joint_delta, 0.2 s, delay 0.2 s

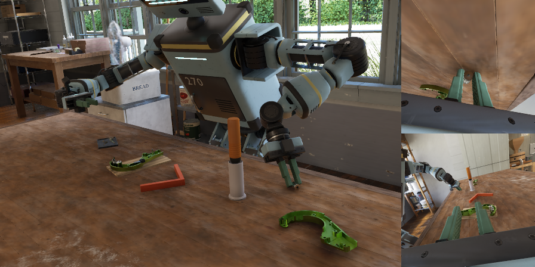R joints 71 61 -47 92 -21 67 -92, 497 -229 944, 0 100 0, 100 0 0, 26. L joints 108 97 -109 127 -149 72 -70, 358 572 776, 30 55 -78, -87 49 1, 17. Torso joints 358. Base. Camera 1262 1144 1264, -67 -68 -30, -70 71 -7

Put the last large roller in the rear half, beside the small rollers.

R500500500500499500500499 L510519530518528520469483
